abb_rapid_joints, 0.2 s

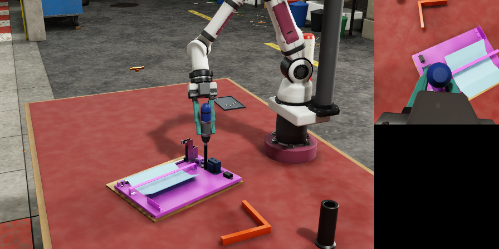R joints 13 16 127 27 53 -137, 319 43 908, 10 46 -88, 98 -20 0, 29. Camera 795 1218 1456, -31 -87 -38, -94 34 -2
MoveAbsJ [12.8,16.2,127.0,26.7,53.3,-136.8], vmax, fine, tool0;
g_MoveTo 29.4;

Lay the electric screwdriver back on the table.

MoveAbsJ [12.8,16.6,125.7,24.5,55.4,-137.5], vmax, fine, tool0;
g_MoveTo 0.2;
